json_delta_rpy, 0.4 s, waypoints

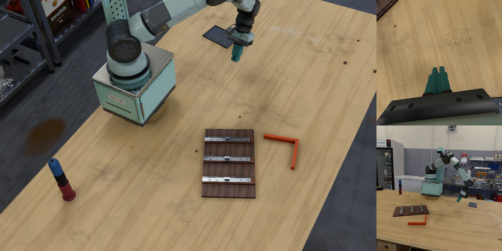R 250 354 90, -4 -40 -91, -100 9 1, 5. Camera 917 -1001 1465, -37 53 -77, 86 51 -6

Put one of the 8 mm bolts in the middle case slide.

{"arm": {"position": {"x": 91.0, "y": -127.8, "z": 9.1}, "rotation": {"roll": -14.7, "pitch": 1.0, "yaw": 10.2}, "grip": 0.03}}
